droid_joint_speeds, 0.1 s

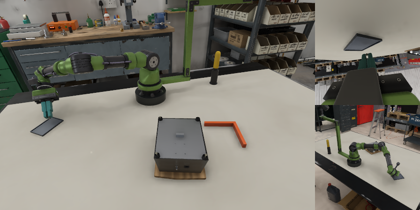R joints 62 78 -68 78 43 151 -22, 102 -492 52, 79 9 -61, -12 99 -1, 6. Camera 825 -128 505, -82 16 -56, 22 97 -4

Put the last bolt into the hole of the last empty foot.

[-0.17, -0.70, 0.23, 0.26, -0.79, -0.15, -0.18, 1.00]
